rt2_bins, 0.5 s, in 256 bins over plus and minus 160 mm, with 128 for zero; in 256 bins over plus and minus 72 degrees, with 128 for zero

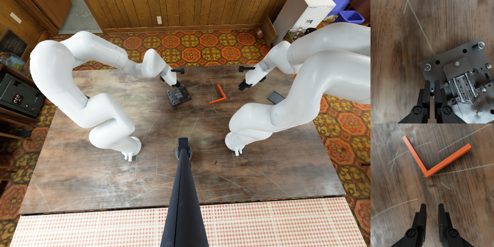R 392 -401 125, -9 40 -91, 94 -26 -20, 18. L 477 26 69, 0 -48 -88, -100 0 0, 6. Camera -104 -3 782, 36 -2 -93, -5 -100 0

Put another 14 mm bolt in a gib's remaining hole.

0 106 43 114 101 135 113 203 128 128 126 128 128 128 255
